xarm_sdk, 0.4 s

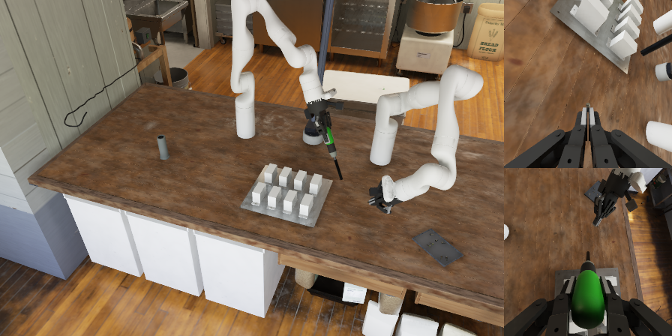R 360 133 283, 24 43 -87, 97 -7 23, 34. L 461 352 100, -31 -54 -78, -80 -29 52, 2. Camera 1689 368 1190, -72 -30 -62, -36 93 -3
right.set_servo_cartesian([359.8, 132.8, 282.6, 165.0, -26.0, 92.5])
right.set_gripper_position(341)
left.set_servo_cartesian([460.8, 351.9, 99.9, 146.3, -20.0, -57.1])
left.set_gripper_position(17)

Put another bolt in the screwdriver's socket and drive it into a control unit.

right.set_servo_cartesian([359.8, 132.8, 283.3, 165.0, -26.0, 92.5])
right.set_gripper_position(244)
left.set_servo_cartesian([455.5, 328.6, 103.4, 155.8, -37.8, -83.6])
left.set_gripper_position(0)
